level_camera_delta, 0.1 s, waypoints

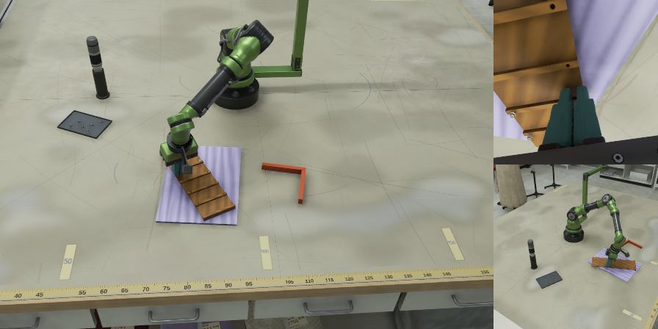R -176 1044 1089, -13 97 23, -87 0 -49, 6. Camera 1079, 2 68 73, 100 -2 0

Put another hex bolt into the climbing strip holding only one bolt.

R500504500500501500514
